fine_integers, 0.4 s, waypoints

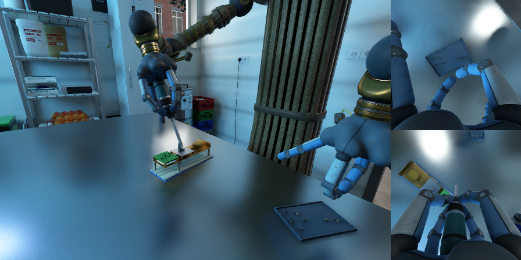R 680 25 225, -6 43 -90, 99 16 1, 21, tips 0 -20 174, 21 -1 173, 1 20 175, -20 -1 174. L 490 441 89, 0 -8 -100, -99 13 -1, 8, tips 0 14 163, 146 0 158, 0 -14 163, -146 0 158. Base. Camera 945 519 345, -57 -76 -32, -80 60 1
67988,2453,22457,-18008,-21087,-4175,2057,0,-2040,17433,2054,-77,17327,54,1977,17469,-1997,-102,17424,49043,44096,8918,20400,-23151,977,809,0,1386,16287,14588,8,15774,-9,-1383,16285,-14591,1,15759,0,0,0

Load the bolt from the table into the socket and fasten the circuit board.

71288,-429,23164,-16723,-25896,-989,575,-100,77,16011,-640,-239,15524,140,-912,15473,899,-293,15328,48519,44984,2126,20667,-23646,45,831,0,1394,16289,14617,8,15766,-10,-1329,16292,-14581,1,15777,1,4,0
